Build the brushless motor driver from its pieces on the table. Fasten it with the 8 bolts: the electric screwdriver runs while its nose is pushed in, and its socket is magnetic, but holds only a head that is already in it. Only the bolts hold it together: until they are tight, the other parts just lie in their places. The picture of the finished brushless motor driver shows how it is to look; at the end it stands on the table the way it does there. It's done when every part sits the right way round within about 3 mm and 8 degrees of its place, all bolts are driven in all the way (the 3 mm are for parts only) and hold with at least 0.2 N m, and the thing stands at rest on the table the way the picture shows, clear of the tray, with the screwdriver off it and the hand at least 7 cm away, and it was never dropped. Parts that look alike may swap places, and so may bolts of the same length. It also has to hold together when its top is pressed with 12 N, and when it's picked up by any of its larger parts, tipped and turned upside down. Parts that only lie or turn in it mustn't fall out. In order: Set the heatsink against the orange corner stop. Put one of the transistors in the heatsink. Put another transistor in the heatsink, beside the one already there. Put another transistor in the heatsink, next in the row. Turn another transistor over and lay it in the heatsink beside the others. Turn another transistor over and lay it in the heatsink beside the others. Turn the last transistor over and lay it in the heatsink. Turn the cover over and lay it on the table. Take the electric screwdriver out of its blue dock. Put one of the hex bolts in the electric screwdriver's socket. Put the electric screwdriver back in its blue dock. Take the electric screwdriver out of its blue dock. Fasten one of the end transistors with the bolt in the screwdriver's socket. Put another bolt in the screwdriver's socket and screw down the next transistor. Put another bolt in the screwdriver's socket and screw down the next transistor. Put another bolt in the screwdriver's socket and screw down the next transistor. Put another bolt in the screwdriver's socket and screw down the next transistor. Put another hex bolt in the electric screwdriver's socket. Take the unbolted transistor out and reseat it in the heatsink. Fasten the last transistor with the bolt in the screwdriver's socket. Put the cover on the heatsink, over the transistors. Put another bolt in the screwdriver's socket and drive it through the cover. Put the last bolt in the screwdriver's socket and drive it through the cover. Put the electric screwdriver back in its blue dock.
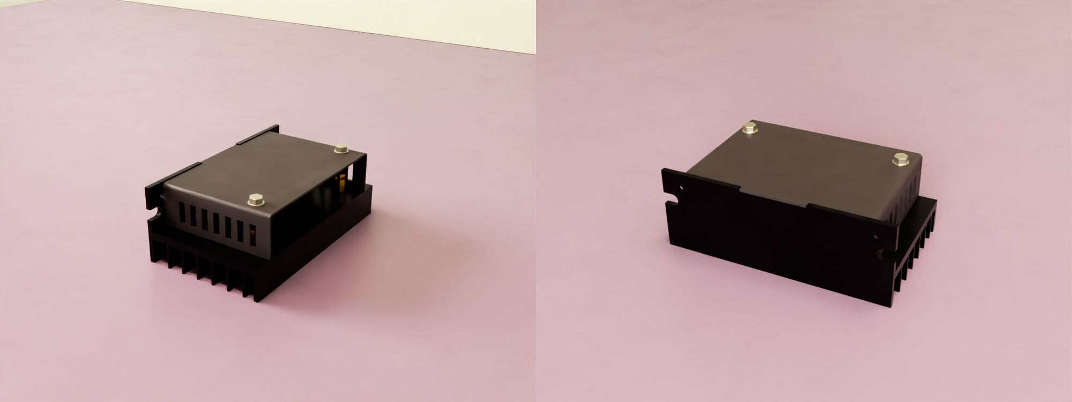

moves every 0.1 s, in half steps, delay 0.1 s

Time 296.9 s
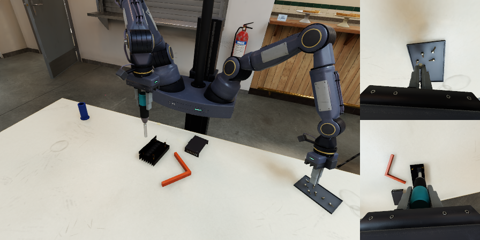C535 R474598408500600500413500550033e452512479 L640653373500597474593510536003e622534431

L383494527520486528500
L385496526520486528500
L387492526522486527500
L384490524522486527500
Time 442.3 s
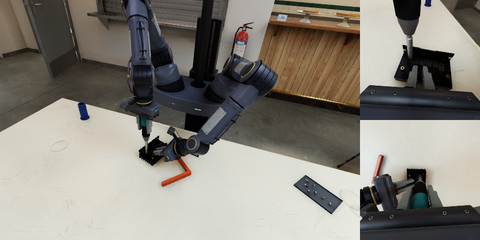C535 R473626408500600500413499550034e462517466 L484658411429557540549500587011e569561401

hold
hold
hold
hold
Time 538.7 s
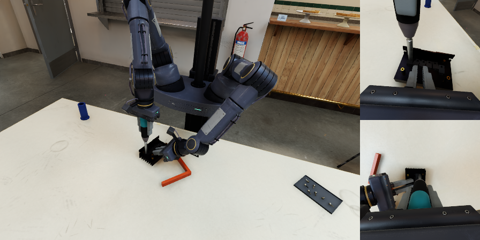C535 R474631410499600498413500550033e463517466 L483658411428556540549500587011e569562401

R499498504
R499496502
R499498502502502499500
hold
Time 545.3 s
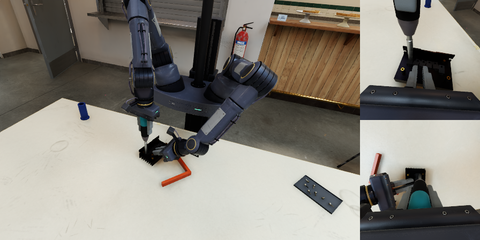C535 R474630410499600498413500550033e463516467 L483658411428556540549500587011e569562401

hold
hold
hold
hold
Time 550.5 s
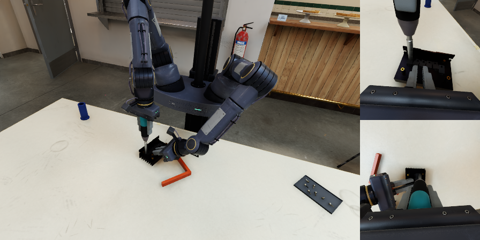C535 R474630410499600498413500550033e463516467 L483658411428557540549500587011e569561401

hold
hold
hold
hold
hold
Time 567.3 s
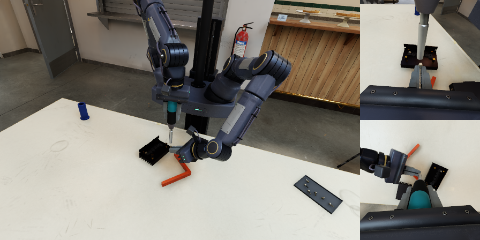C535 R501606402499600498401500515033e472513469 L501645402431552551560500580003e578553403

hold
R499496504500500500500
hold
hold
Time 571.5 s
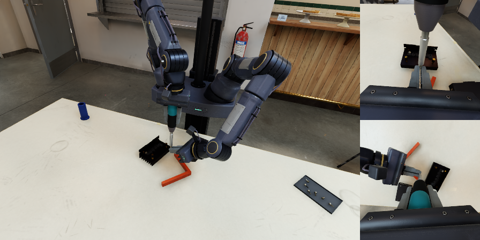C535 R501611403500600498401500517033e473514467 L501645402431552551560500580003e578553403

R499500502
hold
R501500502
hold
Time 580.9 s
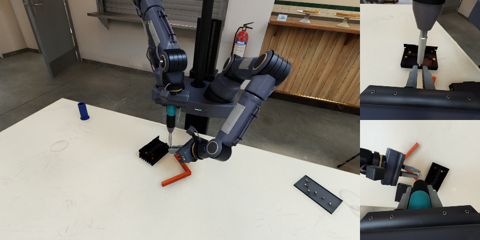C535 R499611403499600497402500518033e472514468 L501645402431552551560500580011e578553403

R422496534500532500500 L490498507498500499500
R408508543500538500500 L479496514497500497500
R410524542500536500500 L461496525496500495500
R435534533500528500500 L447498532496500493500
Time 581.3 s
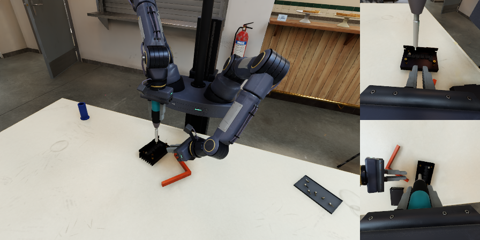C535 R483611410499600498408500540033e466510475 L498645404432553550560500580011e576552404

R460550522502518499500 L442506537494500493500
R482558511 L449516533
R495548505 L465532524498500499500
R501528502 L479546514
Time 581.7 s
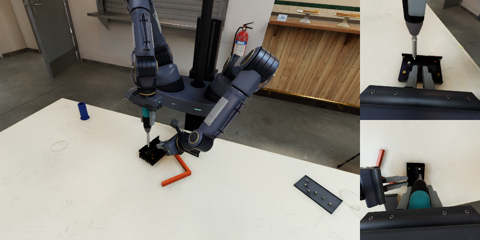C535 R476622414499600499413500550033e463511473 L487648410434557549560500580011e569551405

R500510500498500501500 L490548509
R501502502 L495542505
R501498502 L497528505
L499518502
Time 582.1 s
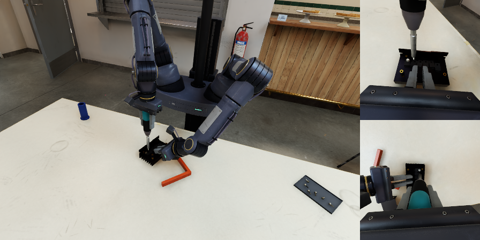C535 R476625414499600498413500550033e464513471 L485657412434557549560500580011e565559402

L501508502
L502504501
hold
hold
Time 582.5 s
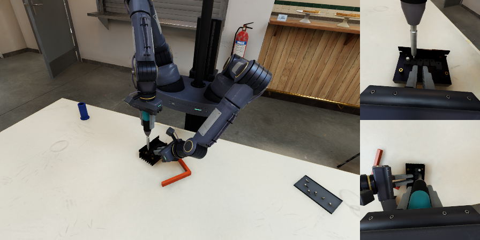C535 R476625414499600498413500550033e464513471 L485658412434557549560500580011e565561402

hold
hold
hold
hold
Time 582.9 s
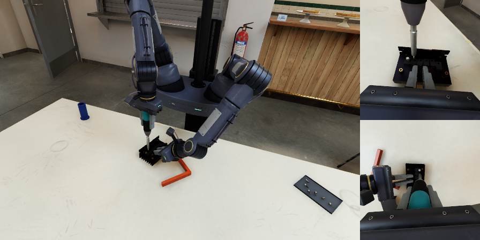C535 R476625414499600498413500550033e464513471 L485658412434557549560500580011e565561402

hold
hold
hold
hold
hold
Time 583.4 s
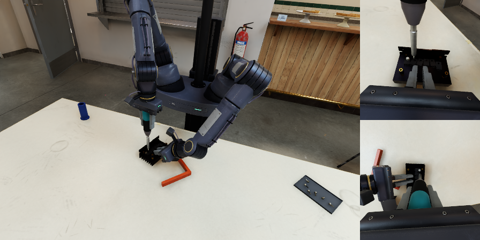C535 R476625414499600498413500550033e464513471 L485658412434557549560500580011e565561402

hold
hold
hold
hold
hold
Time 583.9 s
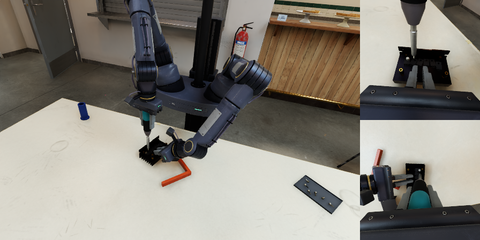C535 R476625414499600498413500550033e464513471 L485658412434557549560500580011e565561402

hold
hold
hold
hold
hold
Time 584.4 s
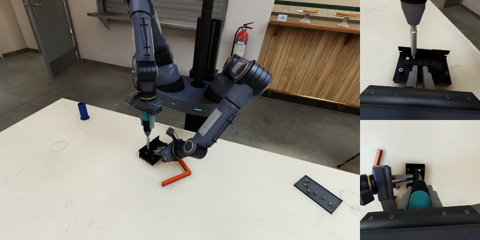C535 R476625414499600498413500550033e464513471 L485658412434557549560500580011e565561402

hold
hold
hold
hold
hold
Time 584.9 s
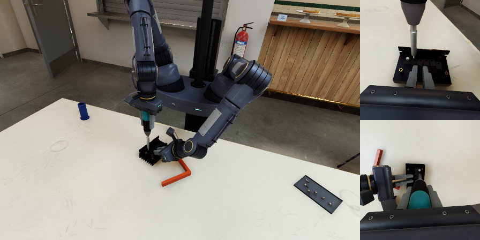C535 R476625414499600498413500550033e464513471 L485658412434557549560500580011e565561402

hold
hold
hold
hold
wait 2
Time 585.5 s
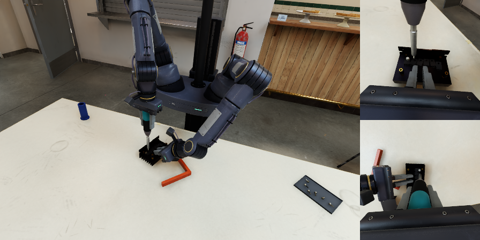C535 R476625414499600498413500550033e464513471 L485658412434557549560500580011e565561402

hold
hold
hold
hold
hold
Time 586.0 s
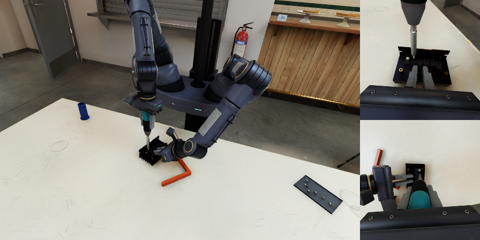C535 R476625414499600498413500550033e464513471 L485658412434557549560500580011e565561402

hold
hold
hold
hold
hold
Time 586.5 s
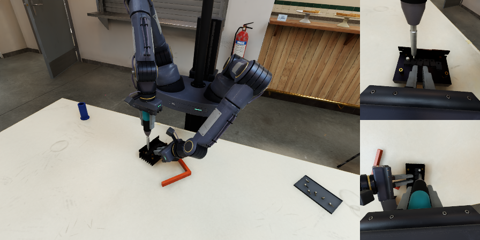C535 R476625414499600498413500550033e464513471 L485658412434557549560500580011e565561402

hold
hold
hold
hold
hold
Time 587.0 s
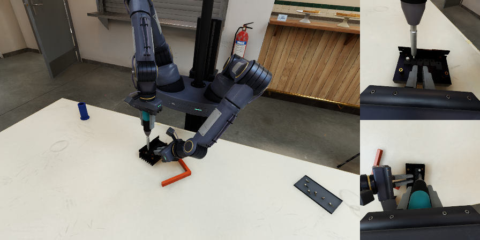C535 R476625414499600498413500550033e464513471 L485658412434557549560500580011e565561402

hold
hold
hold
hold
hold
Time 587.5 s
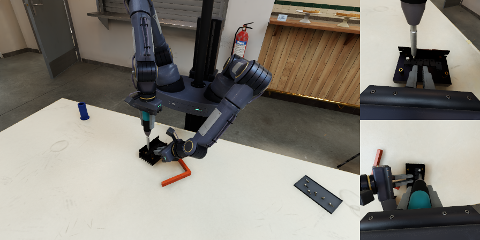C535 R476625414499600498413500550033e464513471 L485658412434557549560500580011e565561402

hold
hold
R503498503
R507500502
R507502502
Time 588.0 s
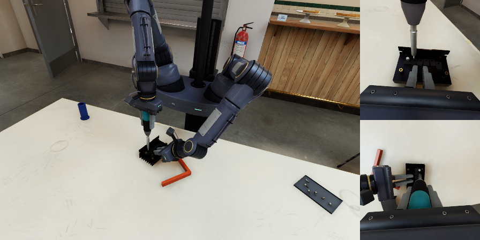C535 R476625414499600498413500550033e464513471 L485658412434557549560500580011e565561402

R506502500
hold
R502500501
hold
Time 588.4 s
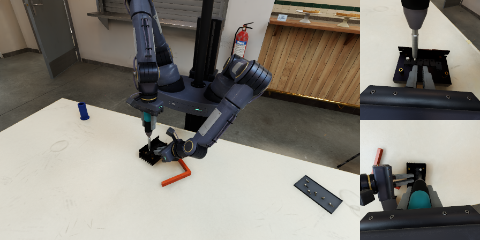C535 R477626414499600498413500550033e464513470 L485658412434557549560500580011e565561402

hold
hold
hold
R501498502
R501500502
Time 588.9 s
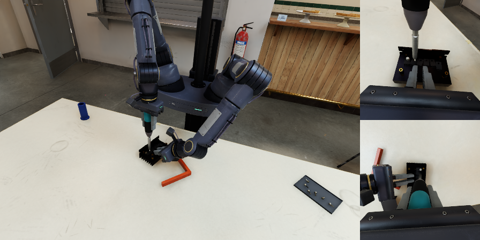C535 R477627414499600498413500550033e465513470 L485658412434557549560500580011e565561402

hold
R501496502 L501498502500500500500
hold
hold
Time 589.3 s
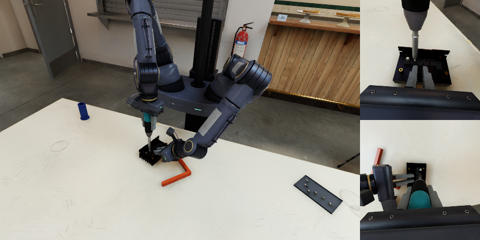C535 R477627414499600498413500550033e465513470 L485658412434557549560500580011e565561402

hold
hold
hold
hold
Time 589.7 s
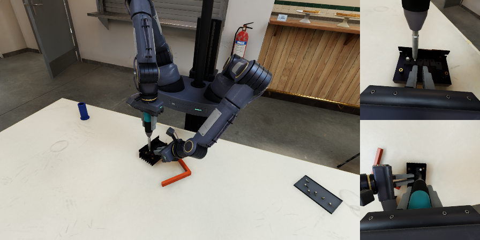C535 R477627414499600498413500550033e465513470 L485658412434557549560500580011e565561402

hold
hold
hold
hold
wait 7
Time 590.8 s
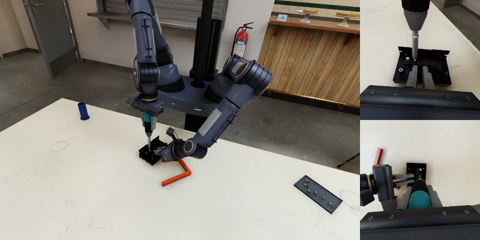C535 R477627414499600498413500550033e465513470 L485658412434557549560500580011e565561402

hold
hold
hold
hold
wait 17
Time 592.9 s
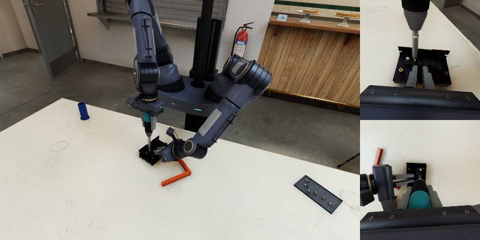C535 R477627414499600498413500550033e465513470 L485658412434557549560500580011e565561402

hold
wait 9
R499496502
hold
hold
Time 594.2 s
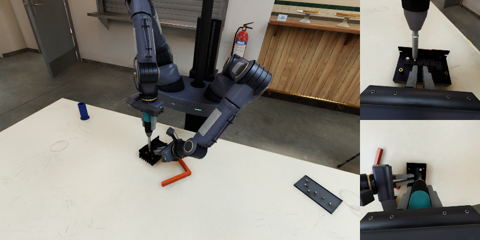C535 R477627414499600498413500550033e465513470 L485658412434557549560500580011e565561402

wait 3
R499498504
hold
R501498502
hold
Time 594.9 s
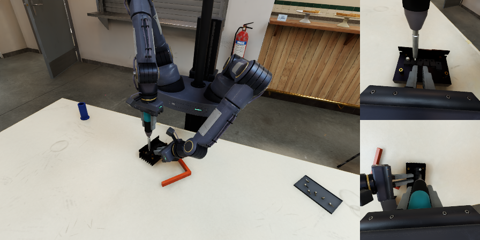C535 R477627414499600498413500550033e464513470 L485658412434557549560500580011e565561402

R501498502
R501500502
hold
hold
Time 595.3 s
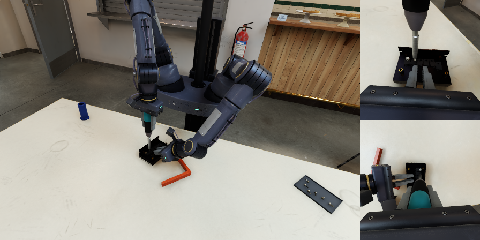C535 R477627414499600498413500550033e464513470 L485658412434557549560500580011e565561402

hold
hold
hold
hold
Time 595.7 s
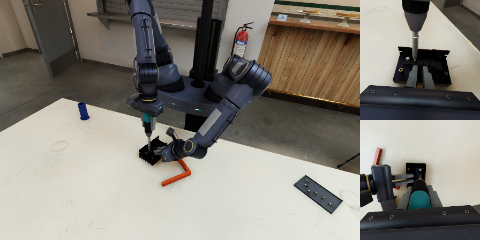C535 R477627414499600498413500550033e464513470 L485658412434557549560500580011e565561402

hold
hold
hold
hold
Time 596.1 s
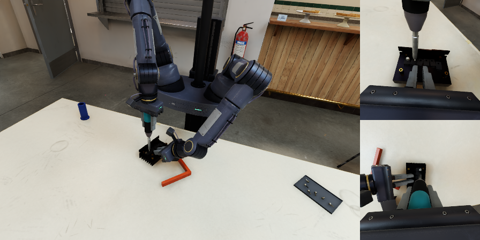C535 R477627414499600498413500550033e464513470 L485658412434557549560500580011e565561402

hold
hold
hold
hold
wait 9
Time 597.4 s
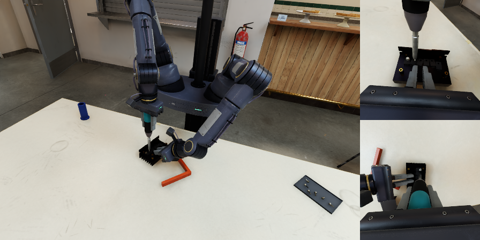C535 R477627414499600498413500550033e464513470 L485658412434557549560500580011e565561402

hold
hold
hold
hold
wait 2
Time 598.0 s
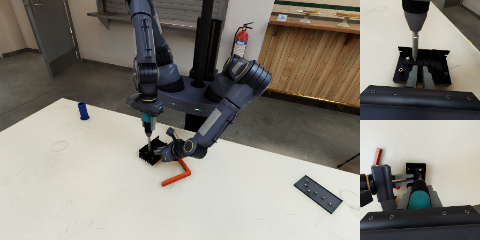C535 R477627414499600498413500550033e464513470 L485658412434557549560500580011e565561402

hold
hold
hold
hold
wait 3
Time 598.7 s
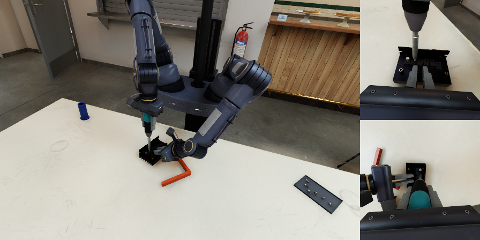C535 R477627414499600498413500550033e464513470 L485658412434557549560500580011e565561402

hold
hold
hold
hold
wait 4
